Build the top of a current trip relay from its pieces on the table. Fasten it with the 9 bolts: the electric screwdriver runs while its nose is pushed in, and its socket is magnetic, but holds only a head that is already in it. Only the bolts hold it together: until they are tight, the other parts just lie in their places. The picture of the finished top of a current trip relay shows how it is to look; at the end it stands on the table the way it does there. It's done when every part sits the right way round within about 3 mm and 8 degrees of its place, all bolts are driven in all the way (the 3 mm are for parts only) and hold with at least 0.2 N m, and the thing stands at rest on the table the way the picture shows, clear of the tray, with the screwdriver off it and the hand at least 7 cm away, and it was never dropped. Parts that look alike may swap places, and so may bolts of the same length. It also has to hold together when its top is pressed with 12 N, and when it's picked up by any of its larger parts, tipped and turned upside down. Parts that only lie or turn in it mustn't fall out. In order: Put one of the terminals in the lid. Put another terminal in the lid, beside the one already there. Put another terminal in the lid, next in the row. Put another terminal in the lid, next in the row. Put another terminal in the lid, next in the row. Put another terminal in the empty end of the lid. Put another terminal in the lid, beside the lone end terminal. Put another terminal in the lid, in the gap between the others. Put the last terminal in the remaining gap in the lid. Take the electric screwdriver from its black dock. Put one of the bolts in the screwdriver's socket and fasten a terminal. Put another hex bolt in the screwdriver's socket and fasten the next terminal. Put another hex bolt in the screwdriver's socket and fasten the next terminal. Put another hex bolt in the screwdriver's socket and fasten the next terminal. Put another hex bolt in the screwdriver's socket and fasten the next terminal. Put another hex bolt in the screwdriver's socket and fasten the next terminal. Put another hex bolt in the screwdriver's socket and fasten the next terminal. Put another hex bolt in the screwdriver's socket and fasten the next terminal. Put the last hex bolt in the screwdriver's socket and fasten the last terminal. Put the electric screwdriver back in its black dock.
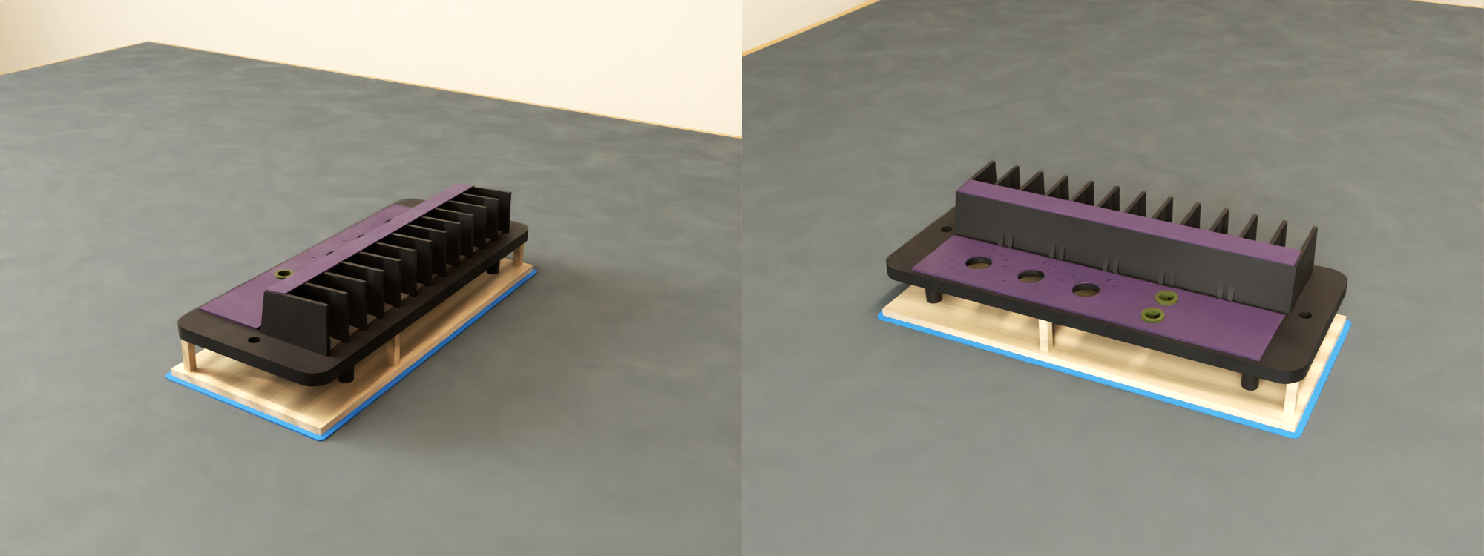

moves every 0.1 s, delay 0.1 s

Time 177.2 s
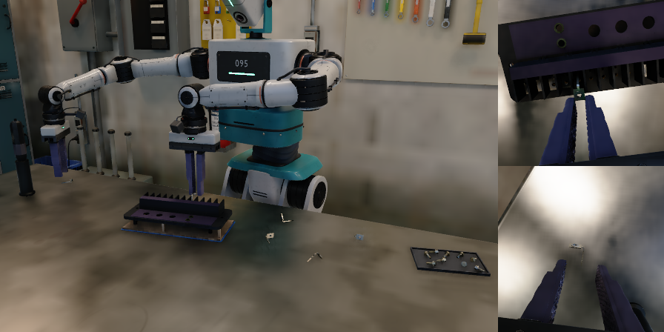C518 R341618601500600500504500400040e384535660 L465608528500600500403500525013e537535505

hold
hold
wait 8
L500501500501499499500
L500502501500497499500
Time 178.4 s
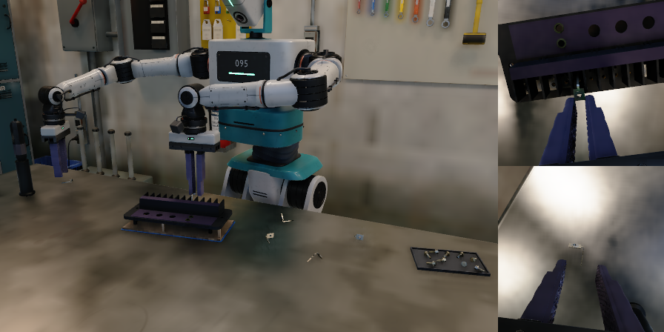C518 R341618601500600500504500400040e384535660 L465608528500600501403500524013e537535505

L499503501
L500504500
L500504499
L500503499
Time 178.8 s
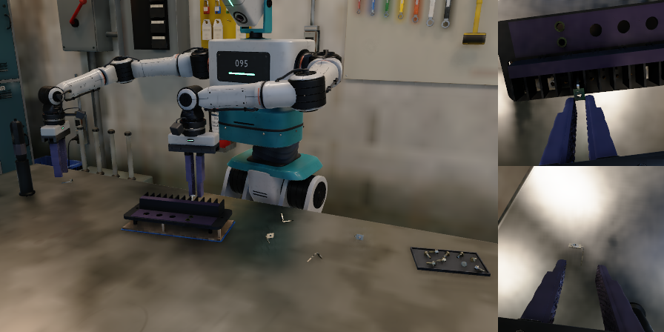C518 R341618601500600500504500400040e384535660 L465610528501600500403500522013e536535505

L500503500
L500503500500500501500
L500502500501500503500
L500501500502500505500
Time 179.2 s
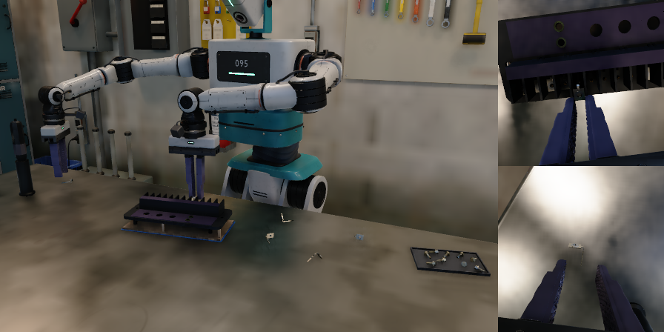C518 R341618601500600500504500400040e384535660 L465611528499600501403498522013e537536505

L500501500501500501500
L501501500499500495500
L500500500498500493500
L500500500498500494500
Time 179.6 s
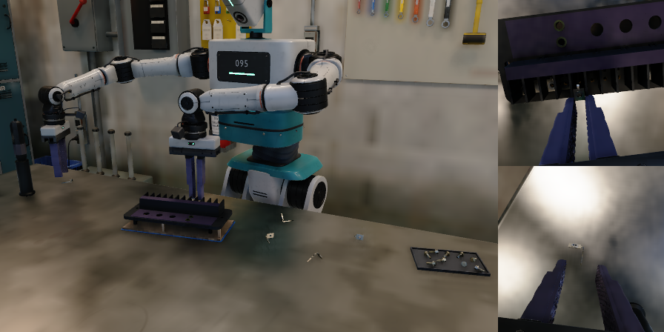C518 R341618601500600500504500400040e384535660 L465612528502600500403502522013e535536505

L500500500499500499500
L500501500501500505500
L500501500502500507500
L500501500502500506500
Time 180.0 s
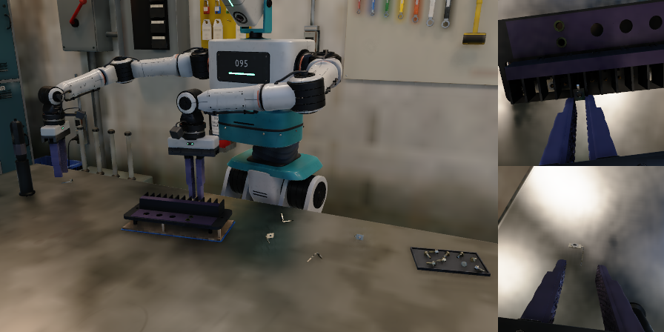C518 R341618601500600500504500400040e384535660 L465612528498600501403498522013e537537505

L500501500501500501500
L500501500499500496500
L500500501498500493500
L500500500498500493500
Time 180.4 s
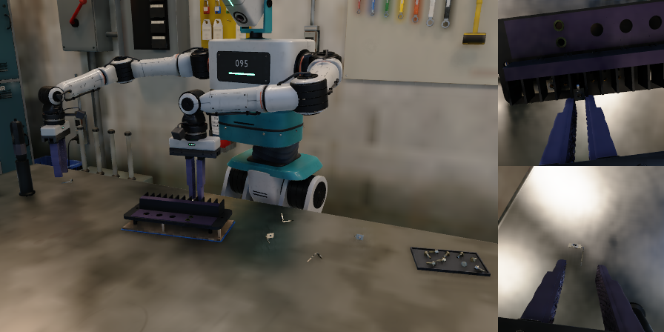C518 R341618601500600500504500400040e384535660 L465612528502600500403502522013e535537505

L500500500499500499500
L501500500501500505500
L500501499502500507500
L499501499502500506500
